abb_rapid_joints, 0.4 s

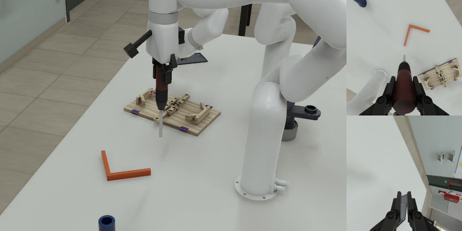R joints -36 -12 49 155 -100 28 59, 473 -314 122, 66 -44 -61, 43 -44 79, 11. L joints -2 -36 0 131 1 85 42, 353 334 335, -1 -1 -100, 69 -72 0, 34. Camera 65 1464 896, 19 -84 -51, -97 -24 4
T_ROB_R: MoveAbsJ [-35.8,-12.3,49.1,155.3,-100.2,28.4,58.5], vmax, fine, tool0;
T_ROB_R: g_MoveTo 11.1;
T_ROB_L: MoveAbsJ [-1.7,-36.1,0.4,131.2,0.6,85.1,42.4], vmax, fine, tool0;
T_ROB_L: g_MoveTo 33.8;

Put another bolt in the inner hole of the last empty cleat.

T_ROB_R: MoveAbsJ [-38.9,-9.2,42.5,156.9,-110.7,32.9,92.5], vmax, fine, tool0;
T_ROB_L: MoveAbsJ [-1.7,-36.0,0.4,131.0,0.6,85.3,42.4], vmax, fine, tool0;
T_ROB_L: g_MoveTo 0.0;
